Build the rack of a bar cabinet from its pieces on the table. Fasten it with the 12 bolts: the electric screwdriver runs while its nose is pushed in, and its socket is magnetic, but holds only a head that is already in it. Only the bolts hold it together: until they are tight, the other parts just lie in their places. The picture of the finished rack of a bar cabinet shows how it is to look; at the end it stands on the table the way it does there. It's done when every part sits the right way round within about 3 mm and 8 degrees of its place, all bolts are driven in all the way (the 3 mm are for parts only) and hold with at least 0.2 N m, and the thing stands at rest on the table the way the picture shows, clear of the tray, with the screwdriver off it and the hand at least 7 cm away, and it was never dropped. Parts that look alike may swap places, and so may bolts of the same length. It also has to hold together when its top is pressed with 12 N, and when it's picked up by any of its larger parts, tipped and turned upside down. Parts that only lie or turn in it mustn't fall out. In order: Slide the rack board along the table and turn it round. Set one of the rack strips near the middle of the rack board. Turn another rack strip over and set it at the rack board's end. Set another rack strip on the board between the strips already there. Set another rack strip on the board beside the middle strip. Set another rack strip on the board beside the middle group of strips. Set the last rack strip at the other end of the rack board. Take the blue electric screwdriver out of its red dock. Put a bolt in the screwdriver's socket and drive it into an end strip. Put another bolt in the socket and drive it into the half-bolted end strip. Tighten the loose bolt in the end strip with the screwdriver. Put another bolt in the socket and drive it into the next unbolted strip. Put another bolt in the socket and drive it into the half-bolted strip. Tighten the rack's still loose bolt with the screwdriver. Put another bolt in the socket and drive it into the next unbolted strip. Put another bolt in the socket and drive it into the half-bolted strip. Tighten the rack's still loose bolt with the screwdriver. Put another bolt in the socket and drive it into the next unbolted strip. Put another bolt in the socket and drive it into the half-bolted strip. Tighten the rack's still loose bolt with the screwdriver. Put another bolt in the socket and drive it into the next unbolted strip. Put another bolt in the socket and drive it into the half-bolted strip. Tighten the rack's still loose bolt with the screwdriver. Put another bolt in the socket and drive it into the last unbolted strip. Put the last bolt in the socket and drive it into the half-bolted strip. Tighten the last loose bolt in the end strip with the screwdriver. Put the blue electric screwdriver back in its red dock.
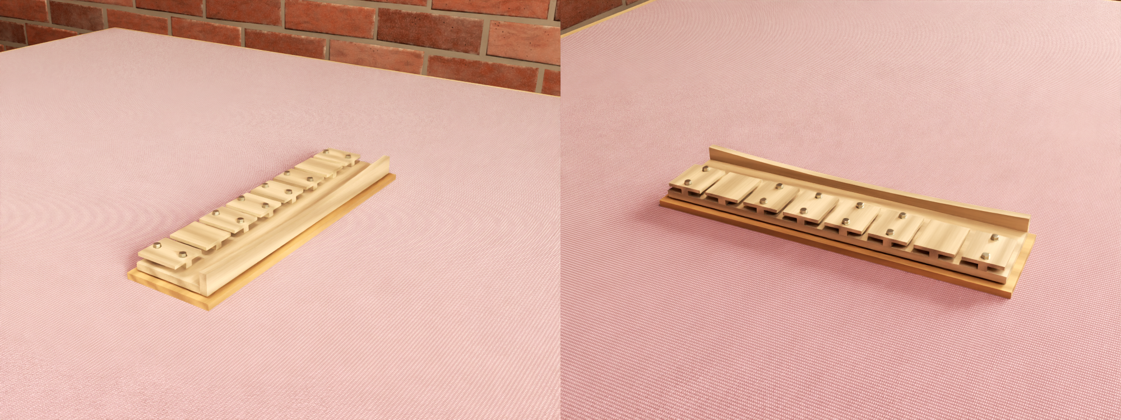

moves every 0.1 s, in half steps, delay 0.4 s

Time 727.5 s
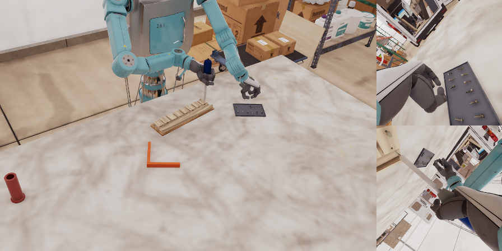C540 R541719593527504404596502527000t537564603i519534573m505533572e447702592 L593753612499600500408499462000t518464606i519442608m506456574e564707675

hold
hold
hold
hold
Rm501511484
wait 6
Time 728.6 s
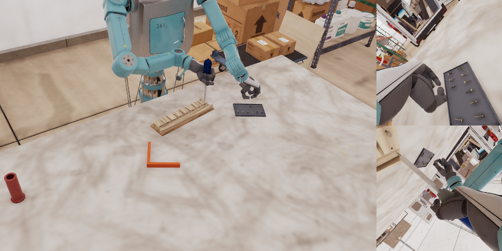C540 R541719593527504404596502527000t537564603i519534573m506533572e447702592 L593753612499600500408499462000t518464606i519442608m506456574e564707675

hold
hold
hold
Rm500511484
hold
hold
hold
Ri503513482
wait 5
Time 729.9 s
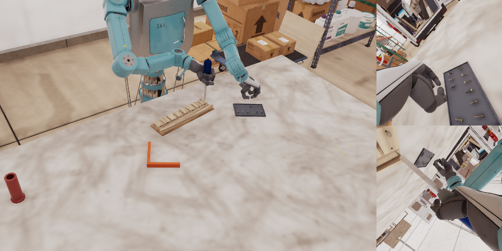C540 R541719593527504404596502527000t537564603i519534573m506533572e447702592 L593753612499600500408499462000t518464606i519442608m506456574e564707675

hold
hold
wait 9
Rm499511484
hold
hold
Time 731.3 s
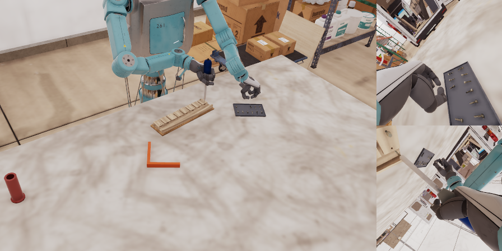C540 R541719593527504404596502527000t537564603i519534573m506533572e447702592 L593753612499600500408499462000t518464606i519442608m506456574e564707675

hold
Rm500511484
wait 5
Rm501511484
hold
hold
hold
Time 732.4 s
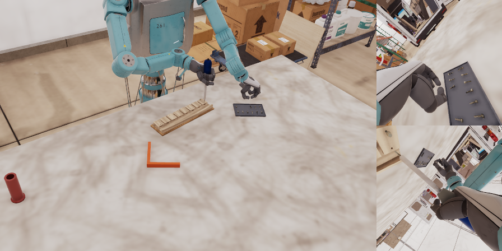C540 R541719593527504404596502527000t537564603i519534573m505533572e447702592 L593753612499600500408499462000t518464606i519442608m506456574e564707675

hold
hold
Rm500511484
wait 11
Rm499511484
Ri502513483
hold
hold
R500502500m500511484
R499506502
R499506502
R499506502
hold
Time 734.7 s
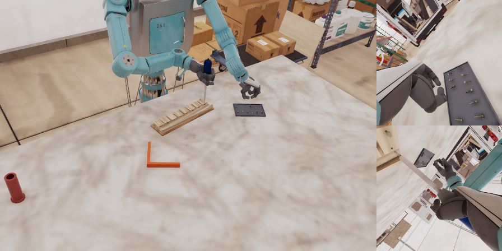C540 R541719593527504404596502527000t537564603i519534573m505533572e447702592 L593753612499600500408499462000t518464606i519442608m506456574e564707675

R497504501m501511484
R498502499
R500502500
hold
R500504500e505496498
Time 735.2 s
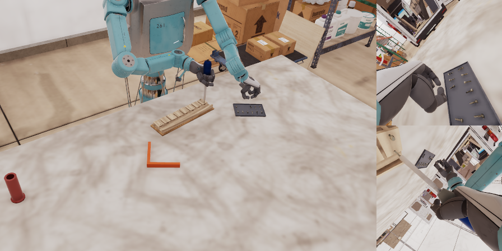C540 R541720593527504404596502527000t537564603i519534573m505533572e447703593 L593753612499600500408499462000t518464606i519442608m506456574e564707675

R500504500
hold
hold
hold
Ri503513482m500511484
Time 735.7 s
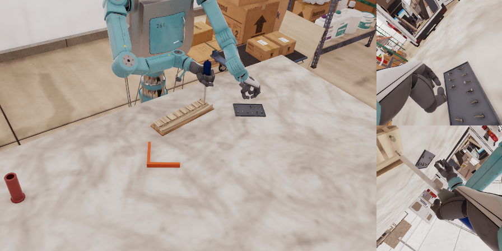C540 R541721593527505404596502527000t537564603i519534573m506533572e447702592 L593753612499600500408499462000t518464606i519442608m506456574e564707675

hold
hold
hold
hold
hold
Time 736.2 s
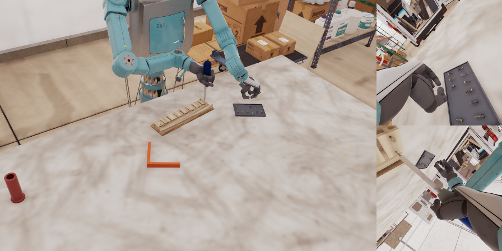C540 R541721593527505404596502527000t537564603i519534573m506533572e447702592 L593753612499600500408499462000t518464606i519442608m506456574e564707675

R500500500
R501498498
R501496498
R501494498
hold
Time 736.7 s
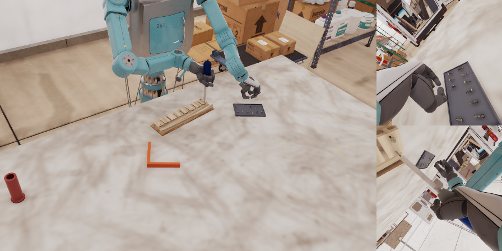C540 R541721593527505404596502527000t537564603i519534573m505533572e447702592 L593753612499600500408499462000t518464606i519442608m506456574e564707675

R500494500
hold
hold
hold
hold
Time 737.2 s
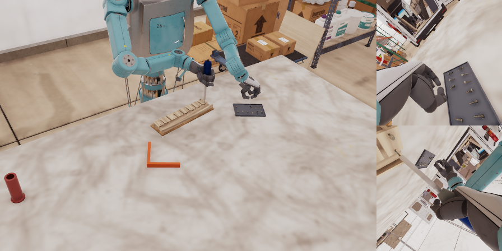C540 R541720593527505404596502527000t537564603i519534573m506533572e447702592 L593753612499600500408499462000t518464606i519442608m506456574e564707675

R500498500
hold
R501500498
hold
R501496498
hold
R498496499
R498500499
R498502499
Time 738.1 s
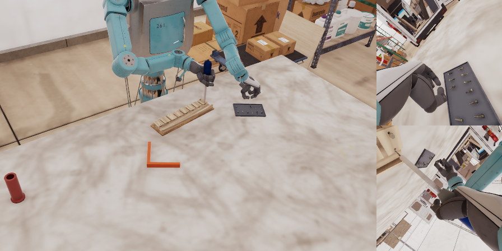C540 R541720592527504404596502527000t537564603i519534573m506533572e447702592 L593753612499600500408499462000t518464606i519442608m506456574e564707675

hold
R499502502
R499502502
hold
R500502500
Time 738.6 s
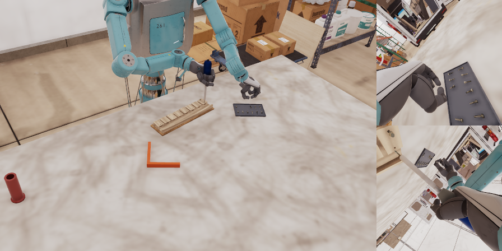C540 R541720592527504404596502527000t537564603i519534573m506533572e447702592 L593753612499600500408499462000t518464606i519442608m506456574e564707675

hold
R502502501
hold
hold
Ri503513483
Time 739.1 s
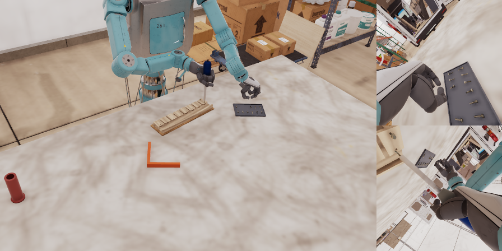C540 R541720592527504404596502527000t537564603i519534573m506533572e447702592 L593753612499600500408499462000t518464606i519442608m506456574e564707675

hold
hold
hold
hold
hold
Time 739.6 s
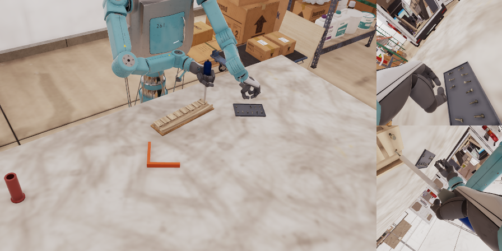C540 R541721592527505404596502527000t537564603i519534573m505533572e447702592 L593753612499600500408499462000t518464606i519442608m506456574e564707675

hold
hold
R500500500
R500496500
R500494500
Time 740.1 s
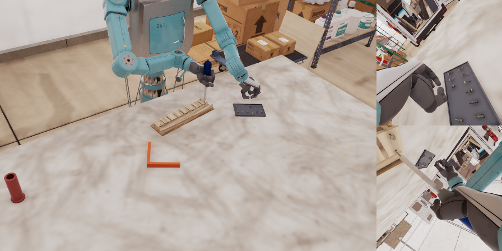C540 R541721592527505404596502527000t537564603i520534573m505533572e447702592 L593753612499600500408499462000t518464606i519442608m506456574e564707675

R500492500
R500492500
Ri502513482
R500500500
R500502500
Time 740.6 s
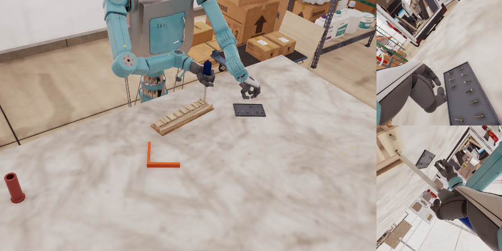C540 R541720592527505404596502527000t537564603i520534573m506533572e447702592 L593753612499600500408499462000t518464606i519442608m506456574e564707675

hold
R500502500
hold
R500502500
hold
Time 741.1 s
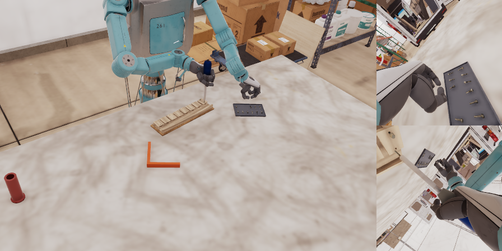C540 R541720592527504404596502527000t537564603i519534573m506533572e447702592 L593753612499600500408499462000t518464606i519442608m506456574e564707675

R500502500
hold
hold
hold
hold
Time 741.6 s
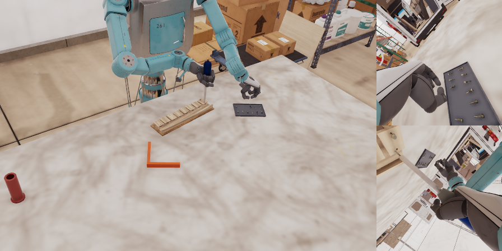C540 R541720592527504404596502527000t537564603i519534573m506533572e447702592 L593753612499600500408499462000t518464606i519442608m506456574e564707675

hold
hold
hold
hold
hold
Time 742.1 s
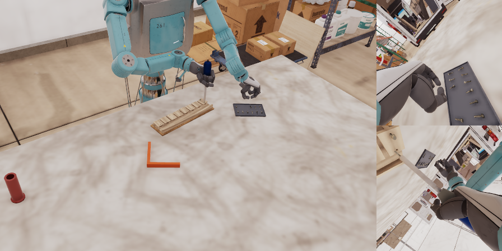C540 R541721592527505404596502527000t537564603i519534573m505533572e447702592 L593753612499600500408499462000t518464606i519442608m506456574e564707675

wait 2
R500500500
R500496500
R500492500
R502490501
R502490501
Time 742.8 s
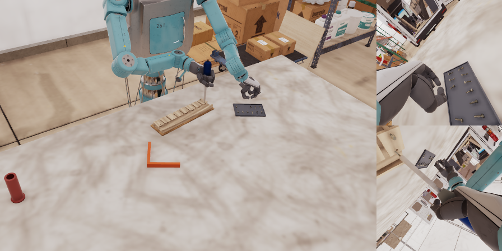C540 R541721592527505404596502527000t537564603i519534573m505533572e447702592 L593753612499600500408499462000t518464606i519442608m506456574e564707675

R500490500
Ri503513482
R500496500
hold
hold
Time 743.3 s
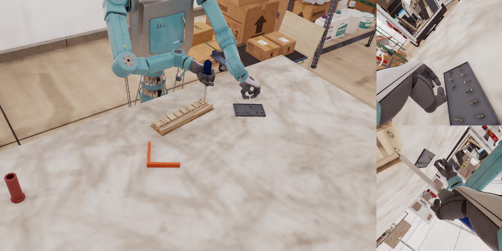C540 R541719592527505404596502527000t537564603i519534573m505533572e447702592 L593753612499600500408499462000t518464606i519442608m506456574e564707675

hold
hold
hold
hold
Rm500511485
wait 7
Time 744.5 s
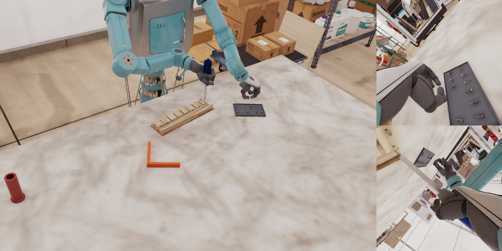C540 R541719592527504404596502527000t537564603i519534573m506533572e447702592 L593753612499600500408499462000t518464606i519442608m506456574e564707675

hold
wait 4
Rm500511484
hold
hold
hold
